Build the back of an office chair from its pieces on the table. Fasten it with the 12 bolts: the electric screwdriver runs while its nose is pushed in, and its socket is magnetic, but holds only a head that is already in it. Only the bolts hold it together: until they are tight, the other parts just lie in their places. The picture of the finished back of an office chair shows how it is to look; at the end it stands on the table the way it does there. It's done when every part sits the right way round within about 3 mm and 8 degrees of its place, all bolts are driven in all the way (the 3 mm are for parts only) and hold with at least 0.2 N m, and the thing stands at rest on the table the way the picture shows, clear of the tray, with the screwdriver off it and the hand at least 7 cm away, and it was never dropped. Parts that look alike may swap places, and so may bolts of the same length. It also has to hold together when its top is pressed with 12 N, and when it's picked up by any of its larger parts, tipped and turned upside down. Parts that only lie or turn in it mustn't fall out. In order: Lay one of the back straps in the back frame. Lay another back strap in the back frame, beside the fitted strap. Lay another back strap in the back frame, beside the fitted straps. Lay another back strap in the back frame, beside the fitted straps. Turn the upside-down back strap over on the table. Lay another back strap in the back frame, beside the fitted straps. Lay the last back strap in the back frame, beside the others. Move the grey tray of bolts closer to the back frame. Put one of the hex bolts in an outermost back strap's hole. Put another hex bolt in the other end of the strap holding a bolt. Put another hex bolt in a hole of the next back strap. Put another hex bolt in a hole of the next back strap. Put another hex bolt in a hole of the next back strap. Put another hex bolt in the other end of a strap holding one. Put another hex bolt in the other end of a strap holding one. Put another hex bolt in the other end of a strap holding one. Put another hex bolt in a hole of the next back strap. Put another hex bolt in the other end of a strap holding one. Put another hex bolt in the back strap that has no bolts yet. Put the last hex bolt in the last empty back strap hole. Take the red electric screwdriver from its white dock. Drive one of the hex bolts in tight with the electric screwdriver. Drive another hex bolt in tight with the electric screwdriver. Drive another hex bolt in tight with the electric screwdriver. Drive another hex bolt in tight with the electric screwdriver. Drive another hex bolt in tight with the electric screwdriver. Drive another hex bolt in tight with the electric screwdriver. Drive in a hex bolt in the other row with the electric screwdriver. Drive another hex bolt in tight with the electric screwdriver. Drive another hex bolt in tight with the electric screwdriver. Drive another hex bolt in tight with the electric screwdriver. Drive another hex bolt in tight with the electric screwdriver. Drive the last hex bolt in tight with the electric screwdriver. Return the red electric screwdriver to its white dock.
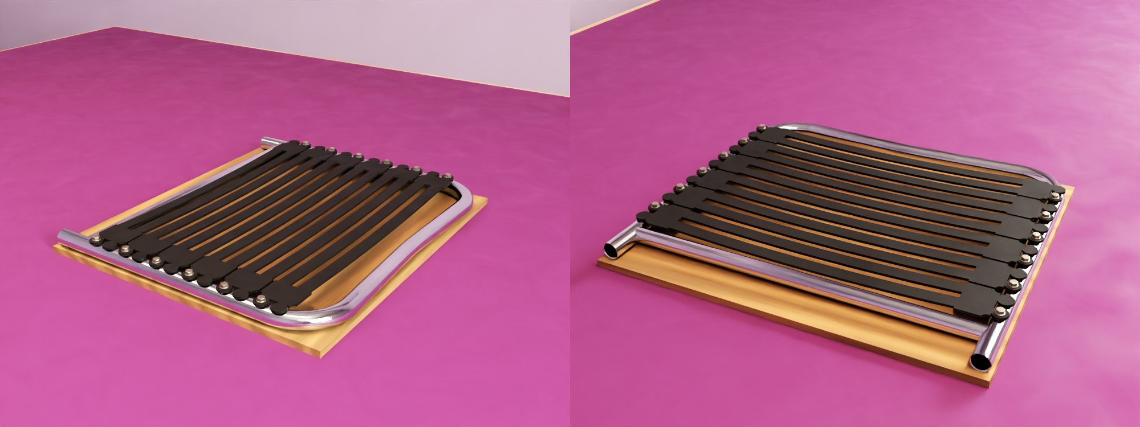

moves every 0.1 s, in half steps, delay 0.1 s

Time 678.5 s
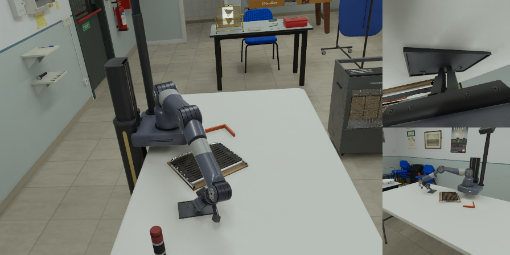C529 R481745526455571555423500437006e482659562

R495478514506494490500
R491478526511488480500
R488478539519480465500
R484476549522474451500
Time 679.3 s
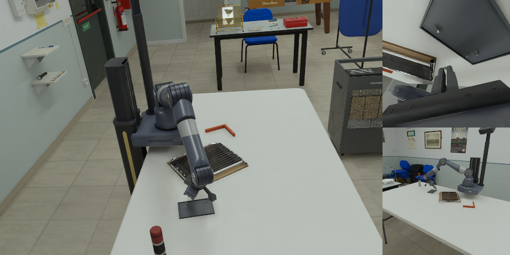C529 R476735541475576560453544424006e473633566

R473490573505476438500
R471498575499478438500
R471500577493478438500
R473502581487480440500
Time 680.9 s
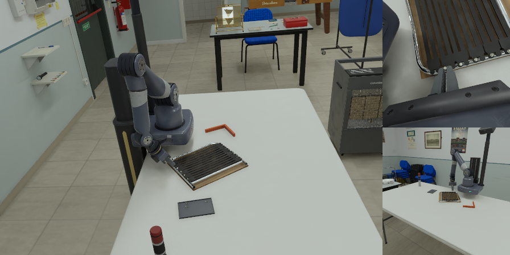C529 R454739596545585526549500413006e429605584

hold
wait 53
R502502500
R502504498
hold
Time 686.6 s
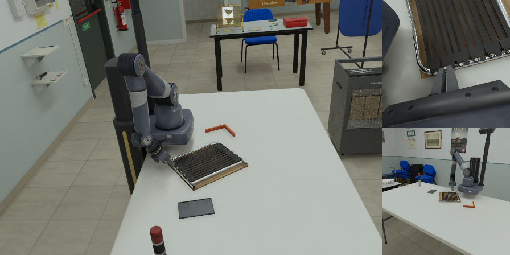C529 R454739596546585526549500413006e429605584

R500504500
R500504500
hold
hold
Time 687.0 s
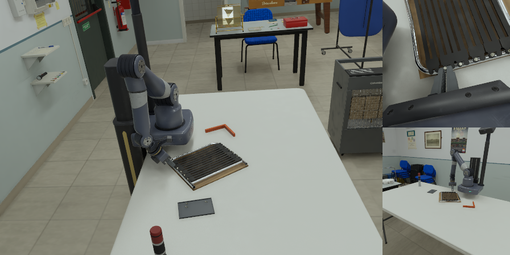C529 R454740596546585526549500413006e428606583

R502502500
hold
hold
hold
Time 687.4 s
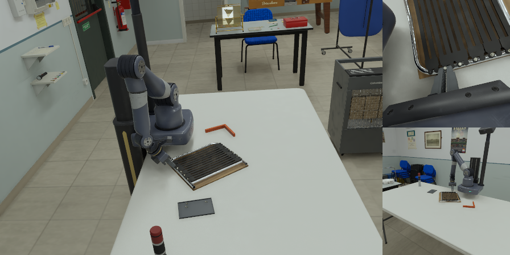C529 R454741595546585526549500413006e428606583

R502500502
hold
R502500504
R500500502
R498500500
hold
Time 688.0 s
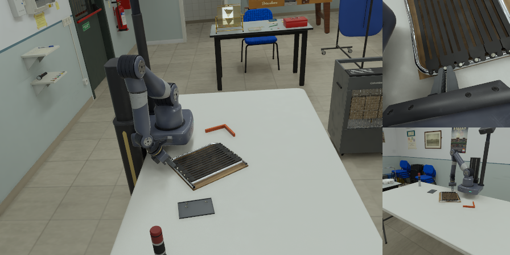C529 R455741596546585526549500413006e428606583

R500500500
hold
R502502500
hold
R502502502
hold
R502504504
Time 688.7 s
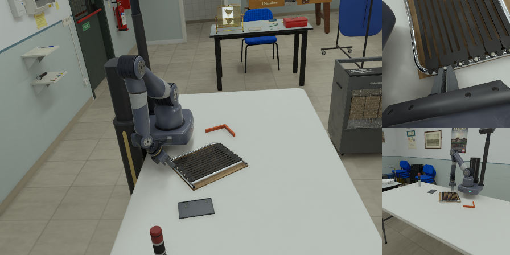C529 R454741596546585526549500413006e428607582

hold
R502500500
hold
R500500500
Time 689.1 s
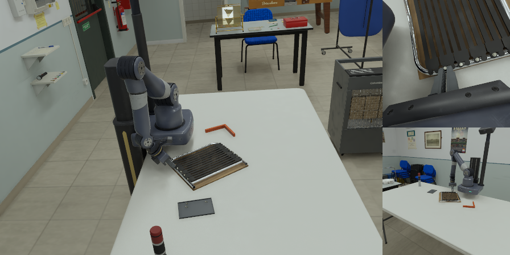C529 R455742596546585526549500413006e428607582

hold
hold
hold
hold
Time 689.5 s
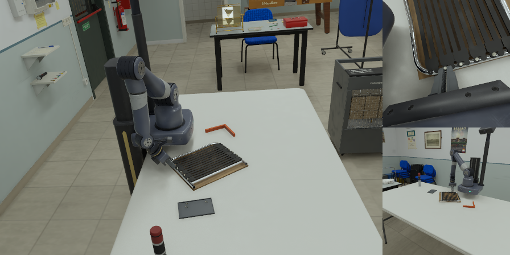C529 R455742596546585526549500413006e428607582

hold
hold
hold
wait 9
R502500500500500500514
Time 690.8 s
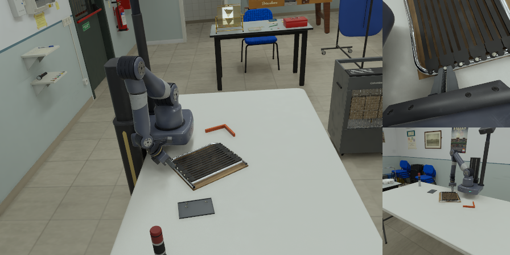C529 R455742596546585526549500413006e428607582

R502500500500500500504
hold
R500498502
R500496502
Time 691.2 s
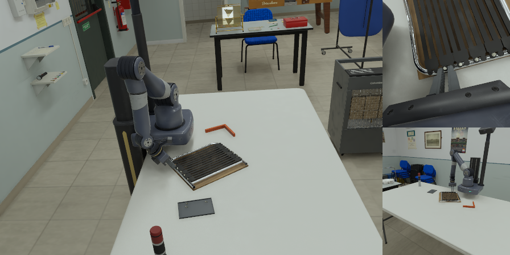C529 R455742596546585526549500413010e428607582

R500492500
R502488500
R504486498
R504488498
